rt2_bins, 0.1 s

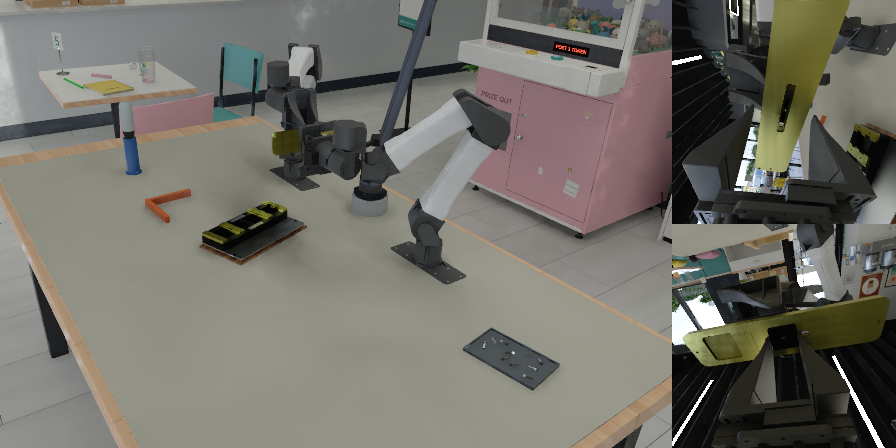R 180 -14 244, 0 100 -2, -100 0 -1, 33. L 182 14 243, -1 -100 1, 2 -1 -100, 72. Camera 965 1171 723, -52 -72 -45, -82 58 3

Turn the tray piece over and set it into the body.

0 128 128 128 128 128 128 177 130 141 129 127 128 129 10
